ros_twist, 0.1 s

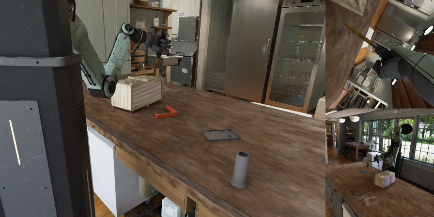R 593 -401 344, -33 -90 -27, 94 -32 -9, 0, tips 44 76 123, 27 50 77, 7 49 77, -13 45 71. Base. Camera -622 -312 425, 95 -3 -32, -3 -100 2

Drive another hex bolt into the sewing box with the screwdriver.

twist: {linear: {x: 0.154, y: 0.139, z: 0.042}, angular: {x: -0.36, y: 0.04, z: 0.45}}
gripper: {position: 0.000}
thumb: {thumb_x: 0.000, thumb_y: 0.000, thumb_z: 0.000}
index: {index_x: 0.000, index_y: 0.000, index_z: 0.000}
middle: {middle_x: 0.000, middle_y: 0.000, middle_z: 0.000}
ring: {ring_x: 0.000, ring_y: 0.000, ring_z: 0.000}
cmd_vel: {linear: {x: 0.000, y: 0.000}, angular: {z: 0.00}}
